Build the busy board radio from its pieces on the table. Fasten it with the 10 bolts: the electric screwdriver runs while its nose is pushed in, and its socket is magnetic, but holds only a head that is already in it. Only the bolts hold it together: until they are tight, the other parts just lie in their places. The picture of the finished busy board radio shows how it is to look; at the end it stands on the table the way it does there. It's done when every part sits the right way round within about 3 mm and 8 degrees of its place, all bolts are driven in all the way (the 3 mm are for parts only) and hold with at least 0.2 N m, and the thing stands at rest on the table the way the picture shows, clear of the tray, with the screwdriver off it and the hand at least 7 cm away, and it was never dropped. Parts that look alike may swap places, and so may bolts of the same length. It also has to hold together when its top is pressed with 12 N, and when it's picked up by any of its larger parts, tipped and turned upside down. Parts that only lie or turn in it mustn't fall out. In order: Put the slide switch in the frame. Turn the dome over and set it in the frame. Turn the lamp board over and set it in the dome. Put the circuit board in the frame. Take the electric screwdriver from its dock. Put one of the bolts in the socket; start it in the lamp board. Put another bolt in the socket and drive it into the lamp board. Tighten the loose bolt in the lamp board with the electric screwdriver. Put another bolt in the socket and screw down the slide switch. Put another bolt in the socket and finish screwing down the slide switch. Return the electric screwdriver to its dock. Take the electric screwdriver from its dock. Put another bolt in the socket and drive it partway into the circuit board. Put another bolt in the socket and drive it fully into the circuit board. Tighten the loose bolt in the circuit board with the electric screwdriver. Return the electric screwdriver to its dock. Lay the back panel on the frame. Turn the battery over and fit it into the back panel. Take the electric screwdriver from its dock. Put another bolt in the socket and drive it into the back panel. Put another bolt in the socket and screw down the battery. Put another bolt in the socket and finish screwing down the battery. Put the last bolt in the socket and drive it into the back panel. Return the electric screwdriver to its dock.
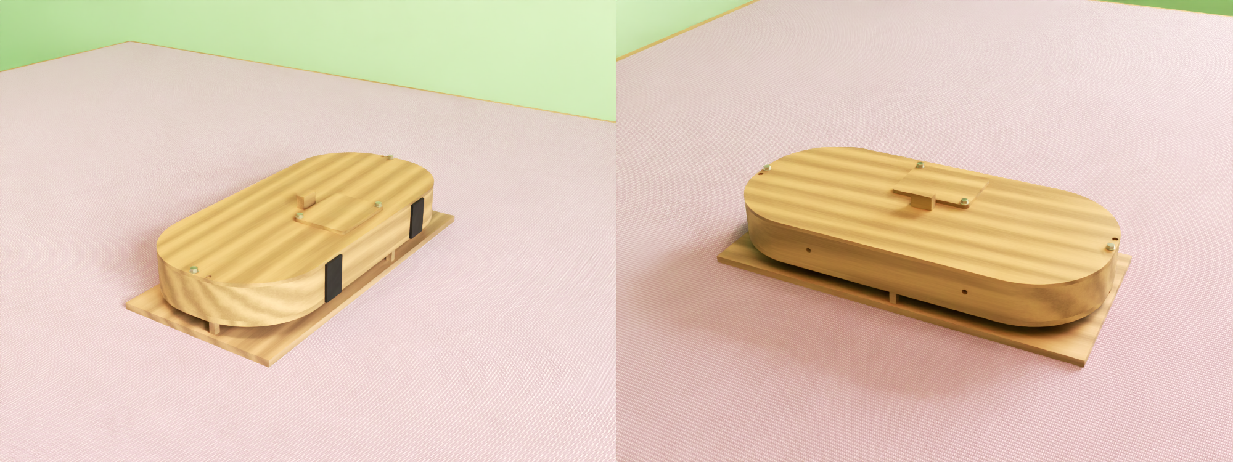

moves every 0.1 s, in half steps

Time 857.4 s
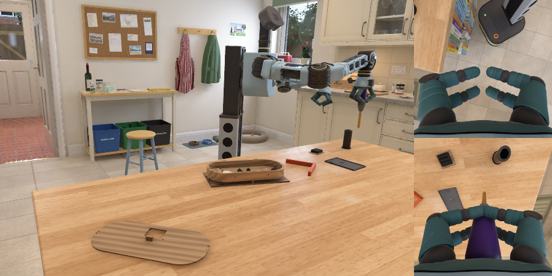C514 R688551639501600498590500543000t519495606i519506605m481514607r481487608e622516607 L681572756476594475429500570008t519512609i519488609m481488609r481512609e634542811

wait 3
R497498504i500491492m500486489r500514488
R499498514t500506496i500491493m500486490r500514489
R501500534m500487490e513486515
R502502556498500501500i500492493r500513490
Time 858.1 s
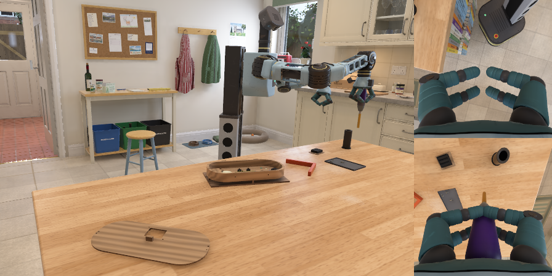C514 R688551640501600498590500543000t519495606i519506605m481514607r481487608e623516608 L681572755476594475429500570008t519512609i519488609m481488609r481512609e634542811

R504504580
R504504601498500501500
R505506607t500505496
R504506601498502501500e534494568
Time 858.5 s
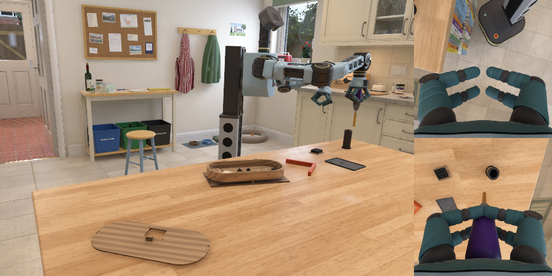C514 R690552657500600497590501543000t519495606i519506605m481514607r481487608e628515617 L681572756476594475429500570008t519512609i519488609m481488609r481512609e634542811

R502504581m500487491 Le501500497
R498502561i500492494
R496500537
hold
